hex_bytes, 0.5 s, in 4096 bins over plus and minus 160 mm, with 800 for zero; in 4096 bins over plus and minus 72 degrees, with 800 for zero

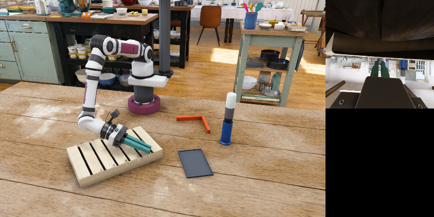R -57 556 731, 91 35 -22, 25 -2 97, 6. Camera 1376, 0 47 88, 100 0 0

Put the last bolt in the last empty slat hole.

8447FE819800800800FFF
